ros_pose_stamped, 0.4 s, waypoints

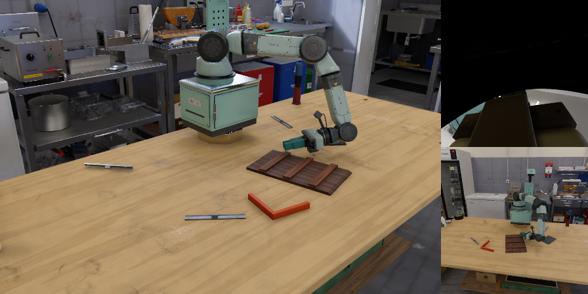R 330 38 52, -52 -83 -18, 85 -53 -1, 6. Camera 1220 -1065 647, -69 60 -40, 66 75 0
pose: {position: {x: 0.3297, y: 0.0379, z: 0.0523}, orientation: {x: 0.670, y: 0.372, z: -0.563, w: 0.309}}
gripper: {position: 0.0062}

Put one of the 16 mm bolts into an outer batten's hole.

pose: {position: {x: 0.3295, y: 0.0392, z: 0.0488}, orientation: {x: 0.671, y: 0.376, z: -0.558, w: 0.310}}
gripper: {position: 0.0000}
